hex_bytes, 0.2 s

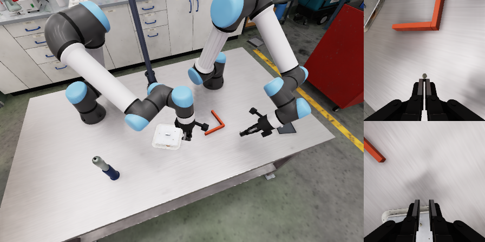R 10 713 415, 9 100 -3, -28 -1 -96, 14. L 301 753 449, -60 80 6, 69 47 55, 2. Camera 829, -3 81 58, 100 4 0

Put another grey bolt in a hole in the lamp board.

8007FF800800800800D5F8486D98D48658D869DFDA
